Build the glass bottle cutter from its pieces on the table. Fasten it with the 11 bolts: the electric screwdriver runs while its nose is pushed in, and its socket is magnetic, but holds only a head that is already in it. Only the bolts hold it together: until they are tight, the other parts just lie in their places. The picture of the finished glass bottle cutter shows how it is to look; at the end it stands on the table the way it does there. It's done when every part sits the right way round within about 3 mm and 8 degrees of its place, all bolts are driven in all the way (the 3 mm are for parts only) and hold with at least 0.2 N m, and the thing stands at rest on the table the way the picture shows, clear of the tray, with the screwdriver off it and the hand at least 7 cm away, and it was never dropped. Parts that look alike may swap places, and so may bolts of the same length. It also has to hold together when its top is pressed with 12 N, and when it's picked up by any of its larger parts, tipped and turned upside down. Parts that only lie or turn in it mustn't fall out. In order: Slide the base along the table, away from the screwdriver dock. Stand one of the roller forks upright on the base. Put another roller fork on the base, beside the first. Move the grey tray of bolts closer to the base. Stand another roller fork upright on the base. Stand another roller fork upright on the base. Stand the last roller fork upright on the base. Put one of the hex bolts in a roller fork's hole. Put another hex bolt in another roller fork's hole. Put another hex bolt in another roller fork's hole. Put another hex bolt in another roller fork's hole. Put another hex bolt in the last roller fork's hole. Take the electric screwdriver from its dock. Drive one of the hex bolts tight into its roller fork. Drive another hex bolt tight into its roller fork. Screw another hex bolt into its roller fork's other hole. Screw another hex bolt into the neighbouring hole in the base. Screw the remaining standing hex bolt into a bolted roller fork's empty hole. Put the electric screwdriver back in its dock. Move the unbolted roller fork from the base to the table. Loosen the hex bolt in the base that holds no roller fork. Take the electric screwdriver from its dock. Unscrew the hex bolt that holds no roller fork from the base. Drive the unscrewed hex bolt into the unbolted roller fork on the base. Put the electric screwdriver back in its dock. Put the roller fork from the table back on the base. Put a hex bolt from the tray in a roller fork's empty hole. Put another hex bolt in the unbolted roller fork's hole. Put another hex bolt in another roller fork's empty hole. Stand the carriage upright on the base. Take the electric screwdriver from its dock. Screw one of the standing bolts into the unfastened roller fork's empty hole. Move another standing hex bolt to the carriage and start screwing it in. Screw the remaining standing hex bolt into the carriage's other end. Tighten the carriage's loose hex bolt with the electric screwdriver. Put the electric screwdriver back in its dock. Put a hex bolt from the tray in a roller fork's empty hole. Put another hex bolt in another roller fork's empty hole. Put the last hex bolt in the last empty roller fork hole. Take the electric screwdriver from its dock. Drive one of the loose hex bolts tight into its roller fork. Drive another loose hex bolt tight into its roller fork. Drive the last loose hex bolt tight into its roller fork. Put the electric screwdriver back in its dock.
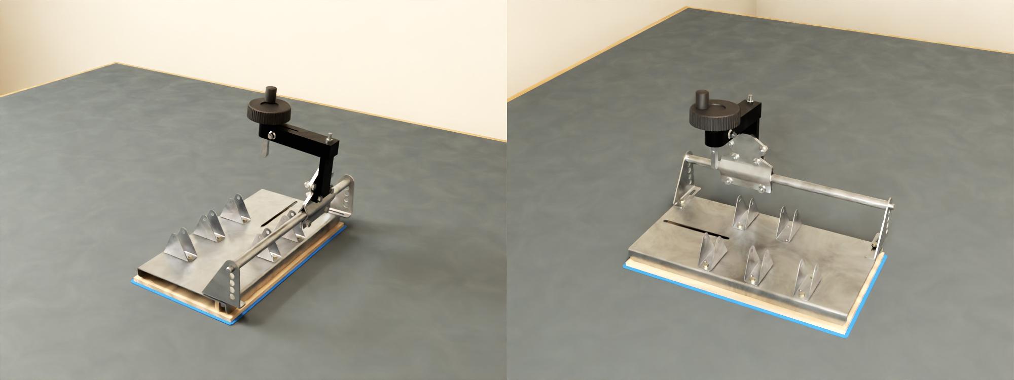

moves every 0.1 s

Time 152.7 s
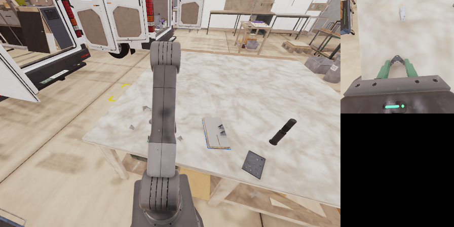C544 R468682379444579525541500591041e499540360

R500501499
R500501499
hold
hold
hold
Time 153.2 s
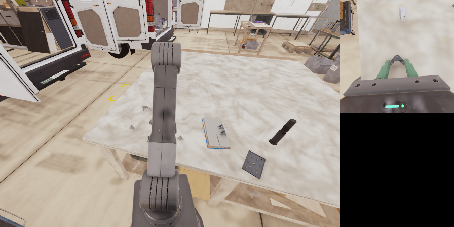C544 R468682379444579526541500591041e499541361

hold
hold
R500500500500500500515
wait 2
R499500499
hold
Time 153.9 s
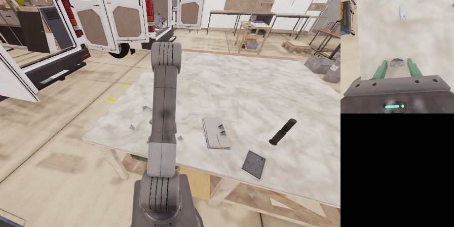C544 R468682379444579526541500591056e499541361

R501497498
R503493497
R505487496
R506485495
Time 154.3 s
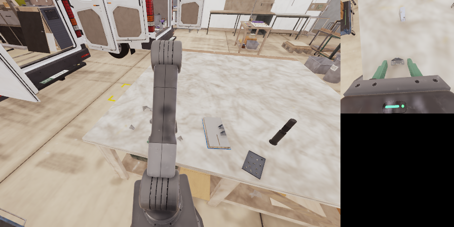C544 R469679378444579525541500591056e500538358

R506487496
R504491497
R502495499
hold
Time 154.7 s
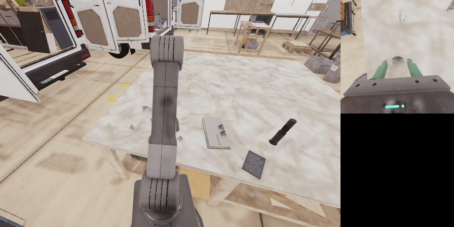C544 R471675378444579526541500591056e500535354

hold
hold
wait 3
R500499499500499499500
R499497498500498499500
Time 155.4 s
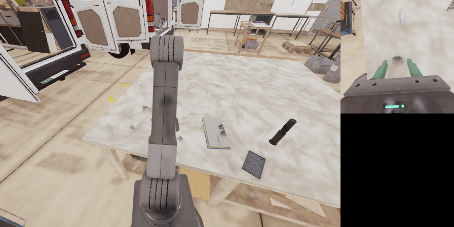C544 R471675378444579525540500591056e500535354

R499494498500496498478
R499493498499490496500
R498494498498483493500
R498497498498477491500
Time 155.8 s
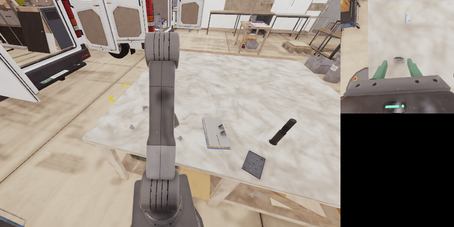C544 R470673377446582516527499596055e496532351

R499498498498473488500
R499499498499471487500
R499499498501471487500
R500499498502471487500
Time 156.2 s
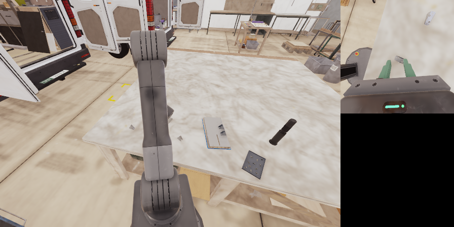C544 R470673377457590497491499600034e486531349

R500499499503471488500
R499499500505471488500
R499498501506470488500
R499497501507470489500
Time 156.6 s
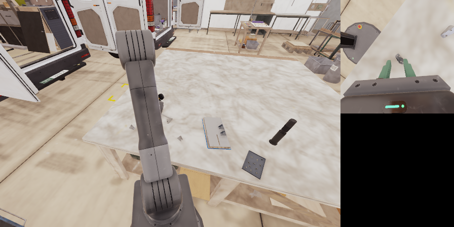C543 R472674379480597488445499584034e478531348

R500498501508471491500
R500499501509472492500
R499500502509474493500
R499502502508479494500
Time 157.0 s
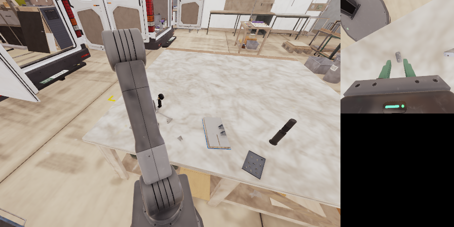C543 R471673380496600495416499554034e472530344

R500504502506485496500
R501505501503492498500
R501504501
R501502500
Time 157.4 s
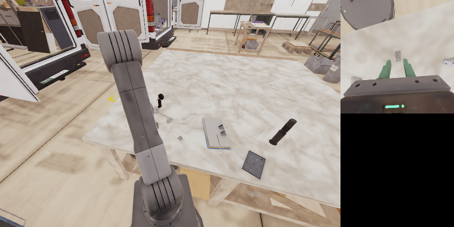C543 R471675381500600500409500541034e470531345

hold
hold
hold
R500500499
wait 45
R500501499
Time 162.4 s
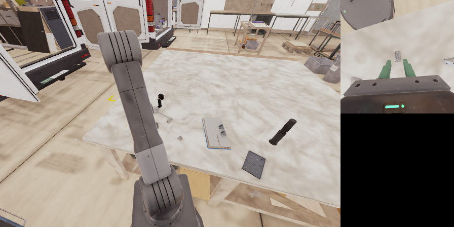C543 R471676381500600500409500542034e470532345

R499503499
R498507500
R497512500
R498514500
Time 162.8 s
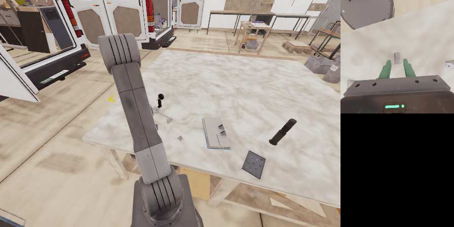C543 R470680381500600500409500541034e468534348

R499512499500501500500
R500508499
R501505499
R501503499
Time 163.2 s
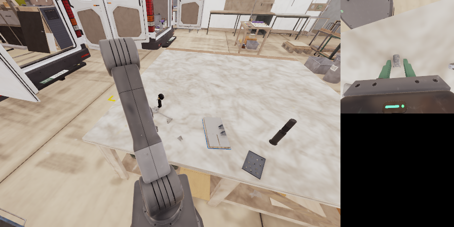C543 R470683381500600500409500542034e466537351

hold
hold
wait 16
R500499500500500500466
hold
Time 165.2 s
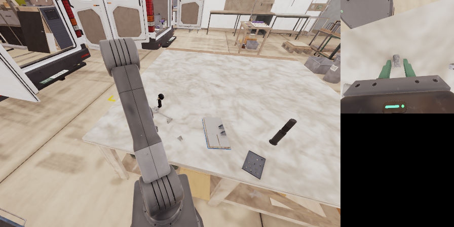C543 R470683382500600500409500542033e466537351

hold
hold
R501500499
hold
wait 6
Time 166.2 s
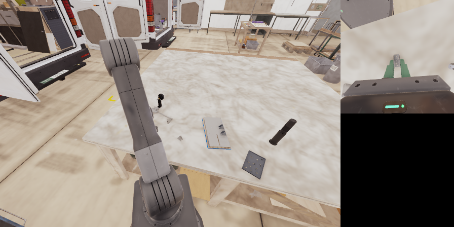C543 R470683382500600500409500542016e466537351

R502498499500499500500
R504496499500498500500
R510491500501495500500
R519484501500489500500
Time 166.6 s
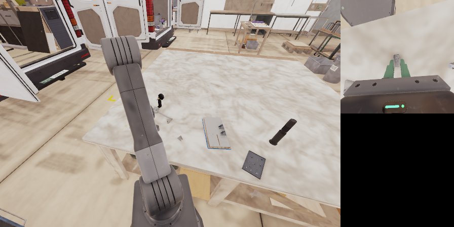C543 R473681382500600500407500537016e468536350

R530480502500483500500
R541479503500478500500
R547480503500474500500
R548482503500472500500
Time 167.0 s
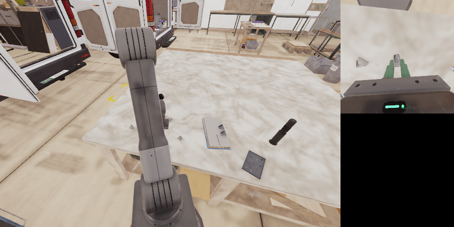C543 R488673383500600500400500509016e481530346

R549484503500472499500
R550485503500472499500
R551488503500471499500
R552490503500471499500
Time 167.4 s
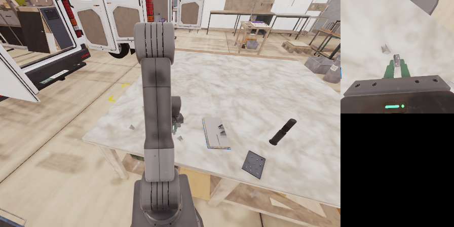C544 R510665383500600500408500462016e493525342

R554492503500471499500
R555494504500471500500
R555495505500471500500
R554496505500471499500
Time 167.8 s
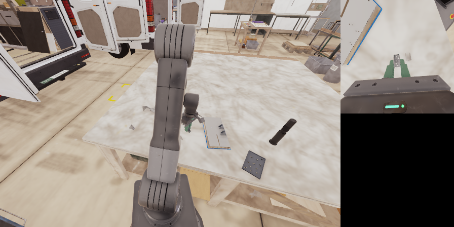C544 R533663385499600500432499427016e506526342

R552498505501471499500
R551502505501472499500
R550505505500472499500
R550505504500472499500
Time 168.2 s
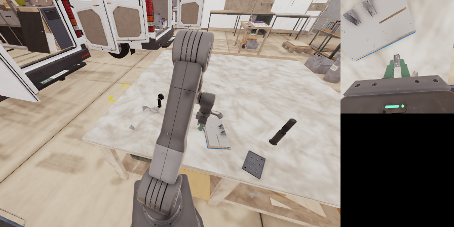C544 R555664387500600500467499406016e518530344

R546507501500474499500
R539510500500479499500
R528513500500485500500
R516515500501491500500
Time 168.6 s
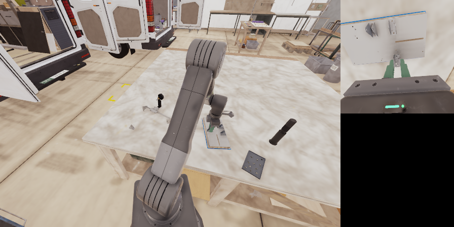C544 R570669388499600499494499400016e529536348

R507515500501496499500
R501511500
R499506499
R498502498500500500500
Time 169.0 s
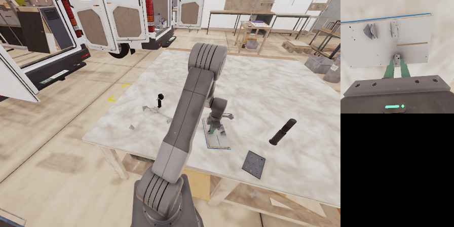C544 R571673388500600500496500400016e531539350

R499500499
hold
hold
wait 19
R500501498
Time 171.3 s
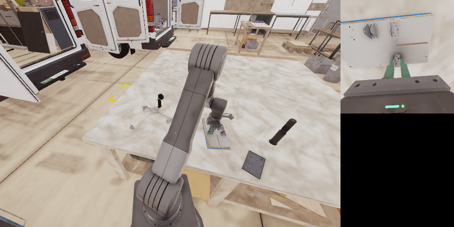C544 R571673388500600500496500400016e531539350

R501503498
R501505498
R500505499
R500503499
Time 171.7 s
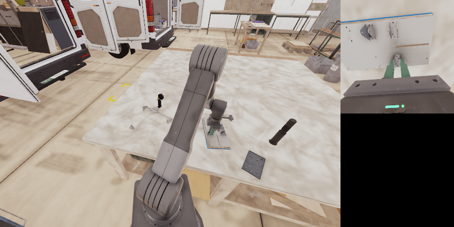C544 R571676388500600500496500400016e532541351

R500502500
R500502500
hold
hold
hold
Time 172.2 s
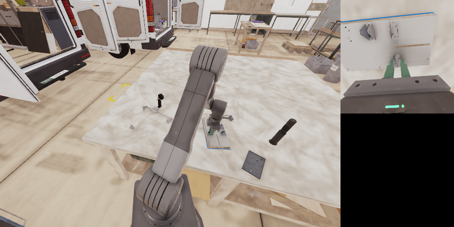C544 R571676388500600500496500400016e533541352

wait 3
R500500500500500500515
R500500500500500500512
hold
hold
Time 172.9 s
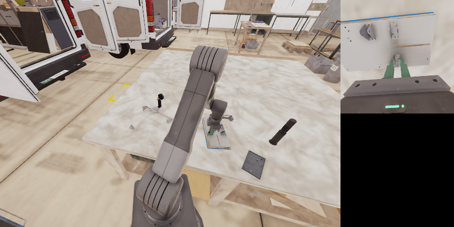C544 R571676388500600499496499400024e533542352

hold
hold
R499498499
R499495498
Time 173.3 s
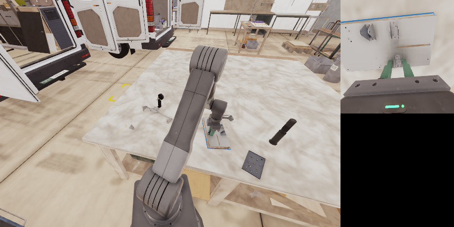C544 R571676388500600499496499400028e533542352

R499491499
R499486499
R500483500
R499485500
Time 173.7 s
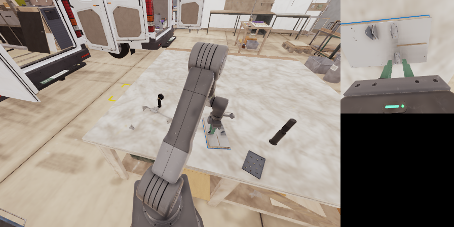C544 R571671388500600500496500400028e531539349

R499490500
R499494499
hold
hold
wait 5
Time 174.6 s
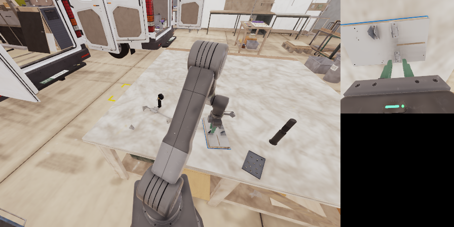C544 R571669388500600500496500400028e530537348

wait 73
R498497499
R496495498500502501506
R489492497501505504500
R481490496501509508500
